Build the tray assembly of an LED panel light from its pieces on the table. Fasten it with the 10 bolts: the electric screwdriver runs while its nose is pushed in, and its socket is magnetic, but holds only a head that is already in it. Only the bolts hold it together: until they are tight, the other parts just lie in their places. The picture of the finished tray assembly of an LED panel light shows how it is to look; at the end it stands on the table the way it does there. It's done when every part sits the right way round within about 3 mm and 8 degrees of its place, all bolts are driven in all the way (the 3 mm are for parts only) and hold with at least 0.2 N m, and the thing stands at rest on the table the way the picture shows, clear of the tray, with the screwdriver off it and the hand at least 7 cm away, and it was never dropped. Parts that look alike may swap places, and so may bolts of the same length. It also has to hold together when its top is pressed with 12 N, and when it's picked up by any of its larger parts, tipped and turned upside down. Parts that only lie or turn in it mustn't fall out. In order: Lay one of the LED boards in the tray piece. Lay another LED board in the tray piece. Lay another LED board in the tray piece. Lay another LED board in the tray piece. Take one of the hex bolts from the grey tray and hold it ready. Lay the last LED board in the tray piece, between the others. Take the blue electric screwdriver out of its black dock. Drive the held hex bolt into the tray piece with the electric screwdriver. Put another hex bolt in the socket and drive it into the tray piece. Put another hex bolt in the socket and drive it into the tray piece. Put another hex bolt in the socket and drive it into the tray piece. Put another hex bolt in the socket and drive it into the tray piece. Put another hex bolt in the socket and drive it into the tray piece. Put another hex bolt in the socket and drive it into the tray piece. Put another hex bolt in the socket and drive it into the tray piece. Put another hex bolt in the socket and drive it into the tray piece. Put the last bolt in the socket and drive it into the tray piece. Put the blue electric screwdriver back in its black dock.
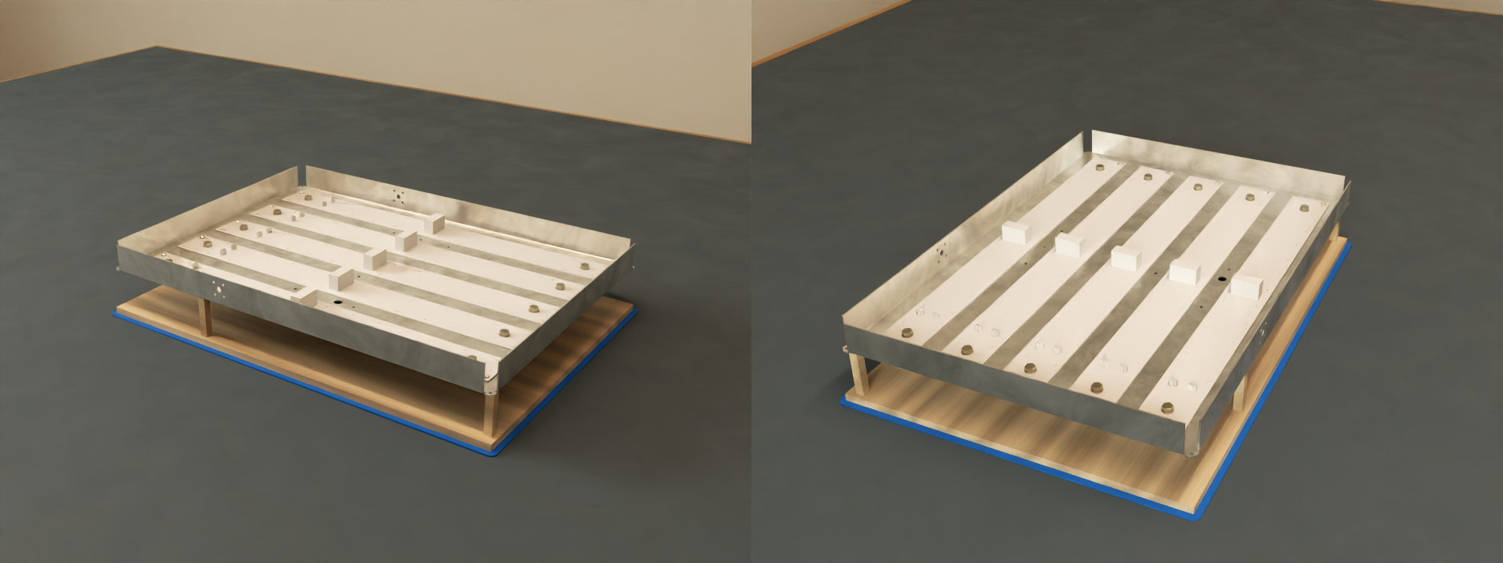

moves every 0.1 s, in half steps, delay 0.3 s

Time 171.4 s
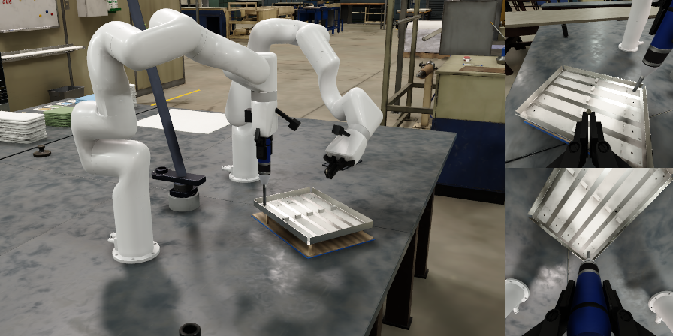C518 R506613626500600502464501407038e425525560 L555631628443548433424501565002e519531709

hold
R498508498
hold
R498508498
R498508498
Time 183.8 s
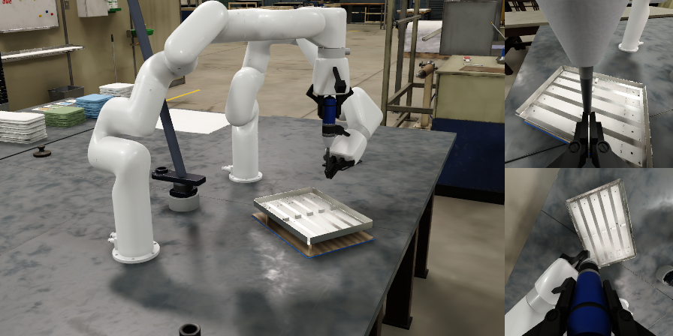C518 R553584625500600500401500485038e452540601 L555631628443549434424501565002e519531709

R495502503500486500500
R496502503500482500500
R498502502500478502500
R500500500500474502500
R502500500500472500500
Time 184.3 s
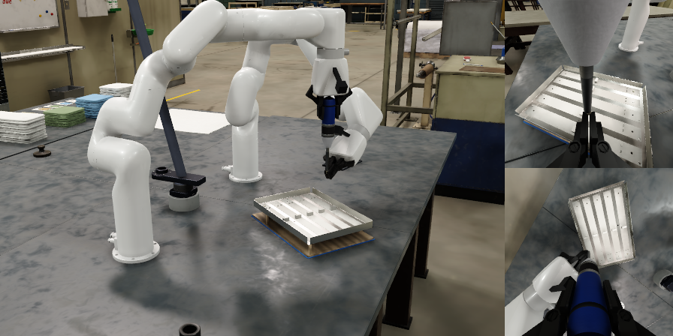C518 R552584625501600500403500475038e450539600 L555631628443549434424501565002e519531709

R502500500500470500500
R504500499500468500500
R505500497500464500500
R504500499500462500500
R502500502500460500500
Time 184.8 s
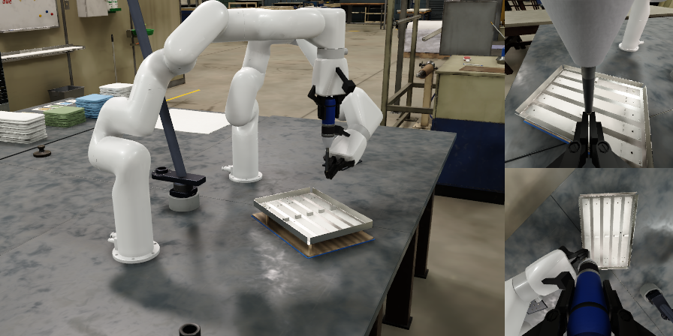C518 R552584625500600500413500451038e452539599 L555631628443549434424501565002e519531709

R498500502500456500500
R496500503500452500500
R495500503500448500500
R496500503500442500500e496496499
R498500502502436500500
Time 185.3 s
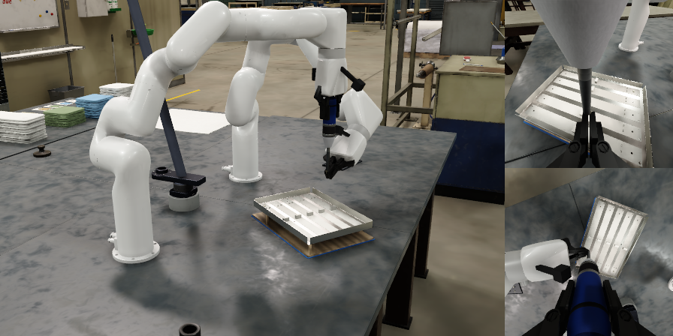C518 R553584625500600500438500422038e452539598 L555631628443549434424501565002e519531709

R500500500502430500500
R502500500502424500500
R502498498500422502500 L500498500
R502500498500420500500
R500500500500422500500 L500498500498500502500
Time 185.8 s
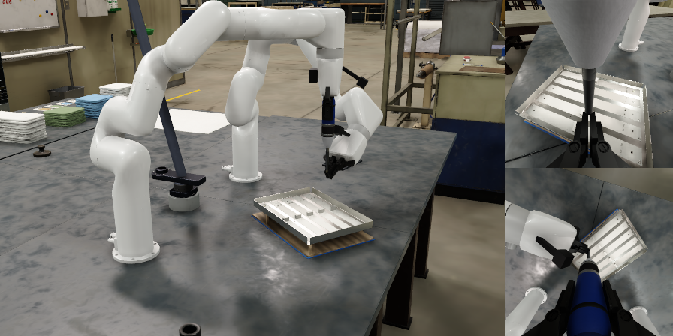C518 R552584625500600500492500400038e451538596 L555631628443549434424501565002e519531709

R500500498502428500500
R500500498502444500500
R500498500500464500500
R500500502500498500500
R500500500500522500500
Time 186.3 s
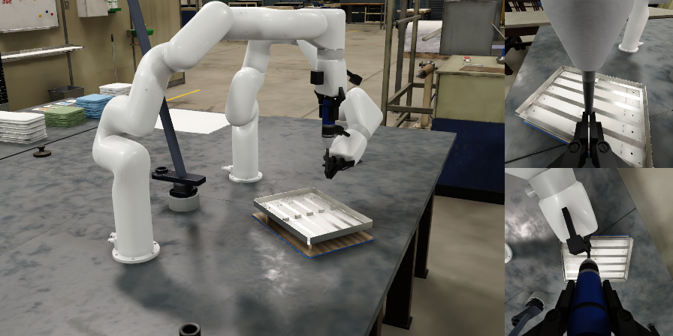C518 R552584625500600501554500416038e452537594 L555630628443548433424501565002e520531709

R502498498500522500500
hold
hold
hold
hold
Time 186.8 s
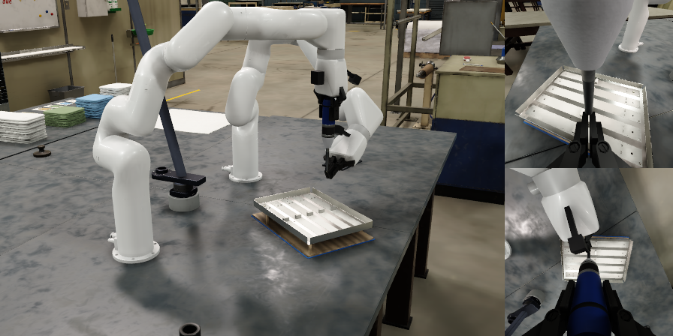C518 R553584625500600500550500413038e452537594 L555631628443548433424500565002e520531709

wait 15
L500500500500500500514
L500500500500500500505
hold
hold
R500492500 L503502504
R496486501502504500500 L508502509502498500500
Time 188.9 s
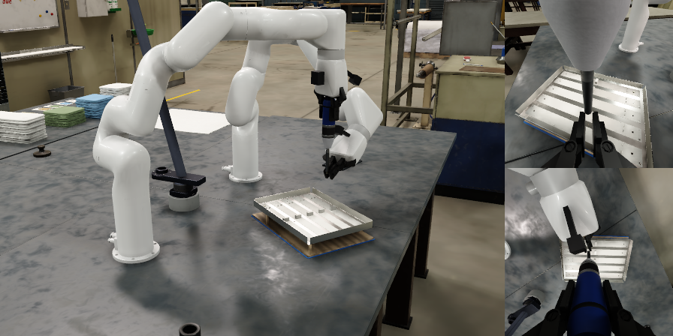C518 R553585625500600500549500413038e452537594 L555631628443548433424500565012e519531709

R488482500500512500500e488494502 L516502519502494498500
R464494503500528498500 L532500536503490495500
R438520509500542500500 L544502554505484495500
R415540513500556500500 L554502575511472492500
R406546517500560500500 L546506586516460491500
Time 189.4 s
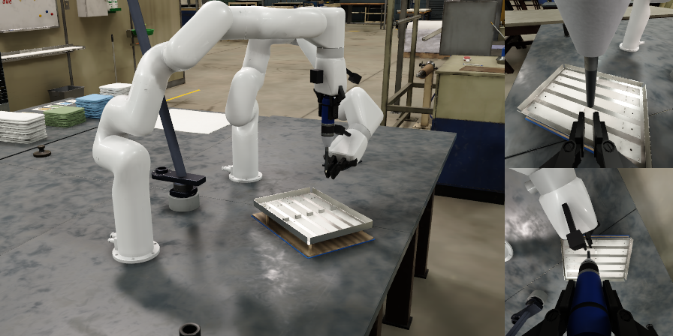C518 R551582625500600500544500410038e449535594 L557631631445549432422501563011e519531710

R402546520500562500500 L536510586520450490500
R404550518500562502500 L523514583525444491503
R407552515500560502500 L515518581527440492500
R419552513500552502500 L514516579529440492500
R451550508500532500500 L512520579528442496495
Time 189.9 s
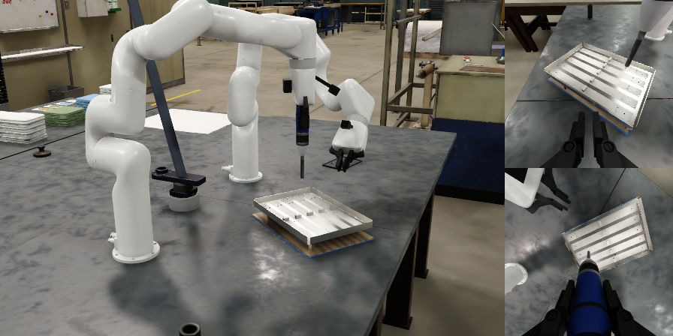C518 R529594628501600500494500400038e431526580 L568633651472561426406500535011e504526715

R476552503 L513518581528440498500e420502498
R494540499500502502500 L512520579529442502500
R498526498 L513518581529442504504
L512518579528442508500
L510516580527440511500
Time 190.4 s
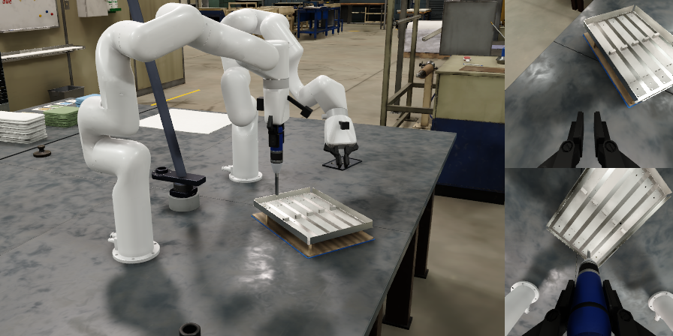C518 R514608631500600499465500406038e427525574 L572637672511579439401501483009e482525716

R502498500 L510514580525442513500
L509514582524442516500
L508514580522442518500
L504514579521442520500
L505512576519442521500
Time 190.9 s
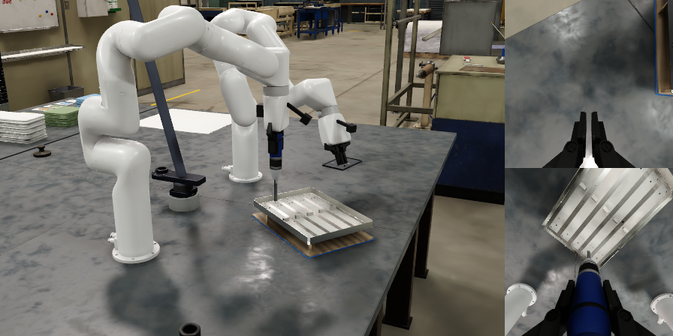C518 R514610631500600500464500407038e427525574 L575641693526591469423501437007e476526713

L506512578517442523500e536500466
L505514576513442526500
L505514573510442527500
L505514574506442527500
L507512576504442528500
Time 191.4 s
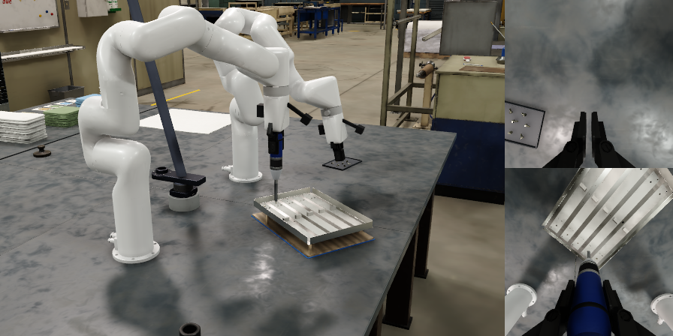C518 R515610630500600500464500407038e427525574 L576645714516599496465502406007e483526705

L507512576502442528500
L507514572499444527500
L507516574495444527500
L508522570495448524500
L504534548495462517500
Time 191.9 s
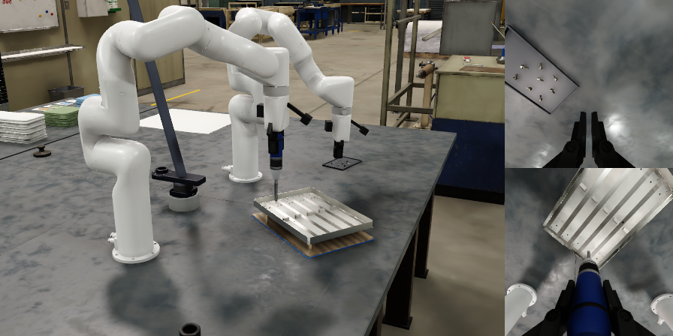C518 R515610630500600500464500407038e427525574 L577648733492600502515503401007e500525718

L499546527496480511500
L498540509499494504500
L498526502
L501514496
hold
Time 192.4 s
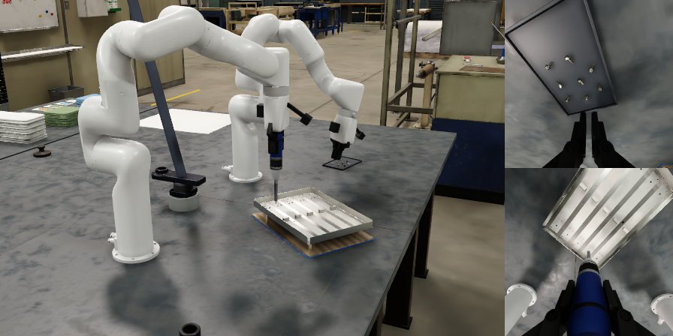C518 R515610630500600500464500407038e427525574 L578657746476597492547504412007e512530737

L500500500
hold
hold
hold
hold
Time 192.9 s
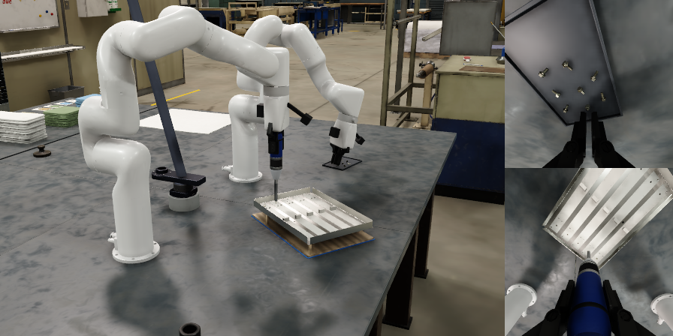C518 R515610630500600500464500407038e427525574 L578659746477597492547504412007e513530737

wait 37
R500498502 L498504500
R501498506 L496506503500502500500
L495510503500504500500
L498508502
L498508500
L500506500
hold
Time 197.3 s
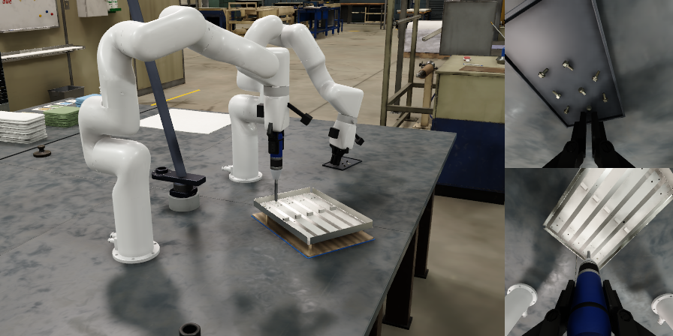C518 R515611631500600500464500407038e427525575 L577660746477597493545504411007e513531738

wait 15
R500498500
hold
R502500498
hold
R502500500
R500500502 L500502500500500500493
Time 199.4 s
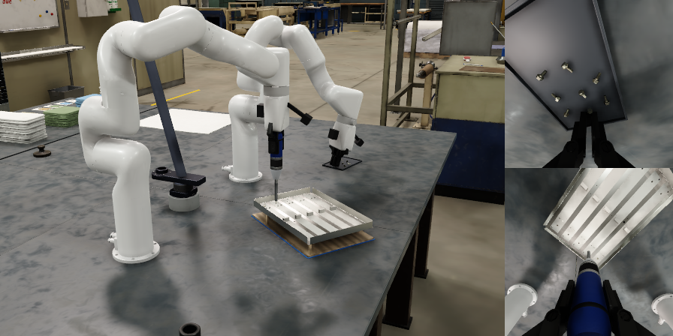C518 R515611631500600500464500407038e427525575 L577661746477597493545504411007e514531738

R500502502
R500502500
hold
hold
hold
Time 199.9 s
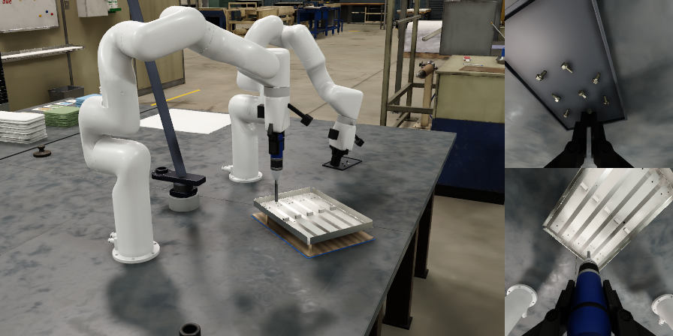C518 R515611631500600499464499407038e428525575 L577661746477597493545504411002e514531738

hold
hold
hold
hold
hold
hold
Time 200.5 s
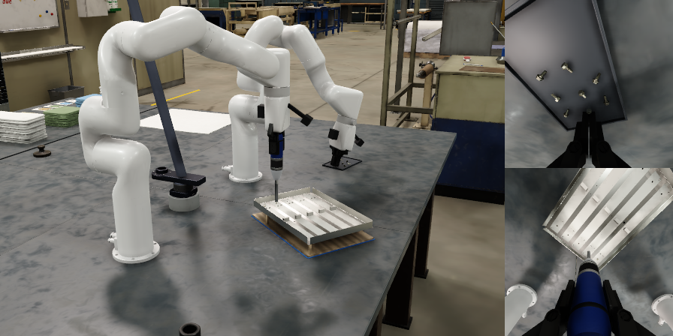C518 R515611631500600500464500407038e428525575 L577661746477597493545504411002e514531738

hold
hold
hold
hold
hold
hold
R500502500
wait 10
R498498500
hold
R498498502
R500498502
R500500502
hold
R500502502
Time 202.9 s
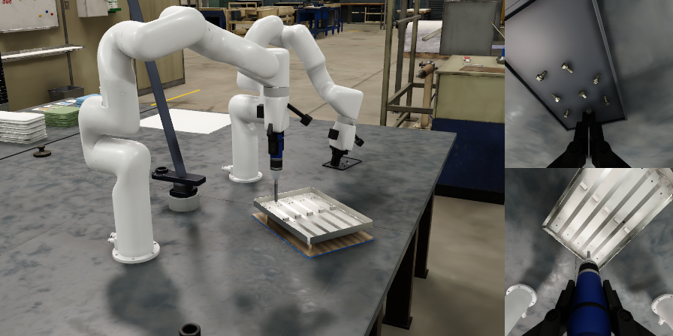C518 R515611631500600499464499407038e428525575 L577661746477597493545504411002e514531738

hold
hold
R500502500
hold
hold
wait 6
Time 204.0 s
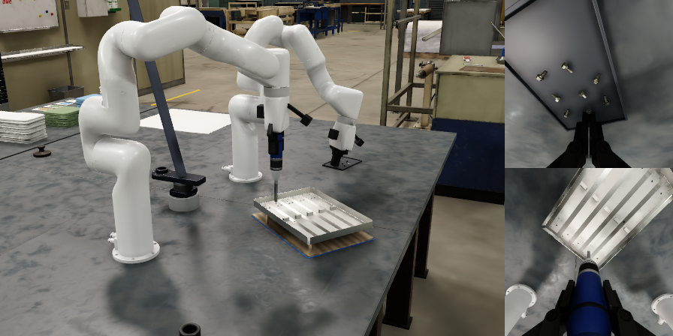C518 R515611631500600499464499407038e428525575 L577661746477597493545504411002e514531738

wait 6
R500500502
R500498502
R501498504
hold
R501500504
R502500502
hold
R500498500
hold
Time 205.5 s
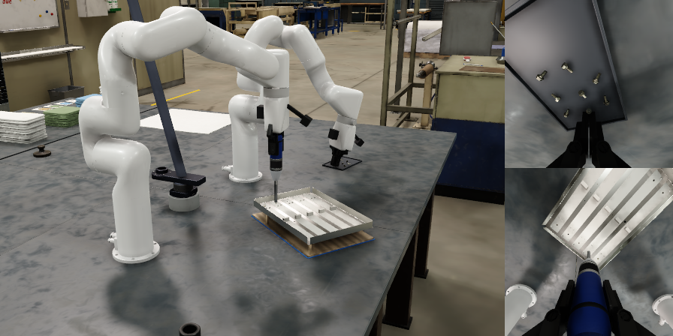C518 R515612632500600499464499407038e428525576 L577661746477597493545504411002e514531738

hold
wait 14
L500496500
R500498498 L500486500500502498500
R500500498 L498470492501512496500
R499502496 L495458475504526491500
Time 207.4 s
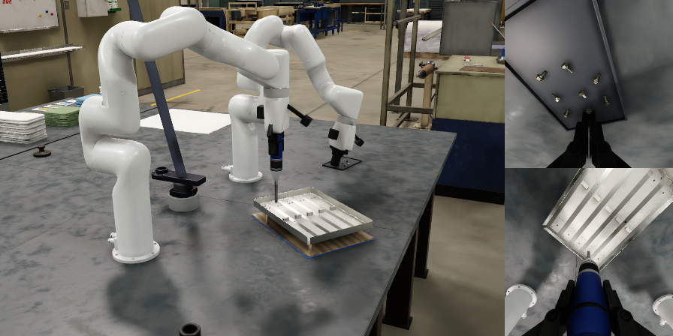C518 R515612632500600499464499407038e428525576 L577661746477597493545504411002e513531738

R498504498 L490458449503542487500
R498508498 L487466425502554481500
R498512498 L483474409502560479500
R498512498 L482478404502562479500
L482480404498562478500e418504411
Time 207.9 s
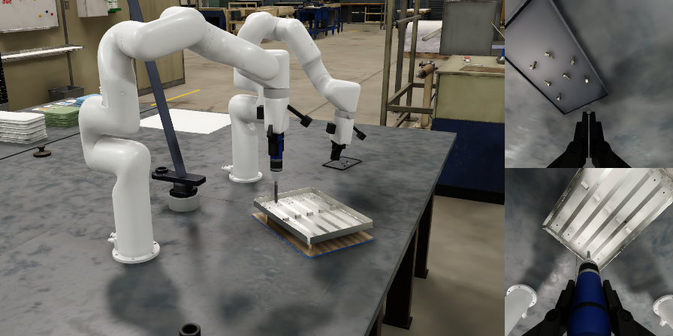C518 R515612631500600500464500407038e428525575 L576652737485599500520503402002e503526723

R498510500 L482482404494562479500
L483484406492562479500
R498508498 L485484407488560480500
L487486407485560479500
L487486405481560479500
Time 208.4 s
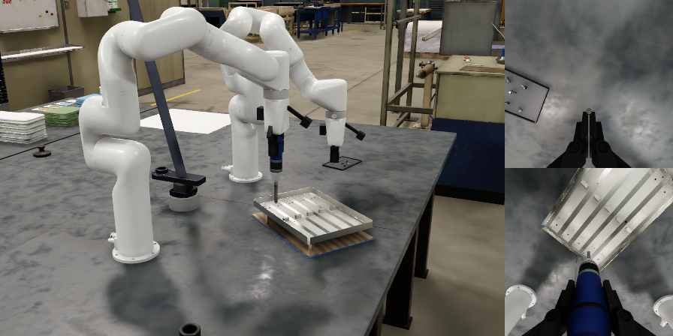C518 R515613632500600500464500407038e428525576 L571647712506600501465503407002e482527703

R500510498 L484486403480562482500
L487484409476560482500e485498536
L485484409474560485500
L483482409471558488500
L481482410469558490500
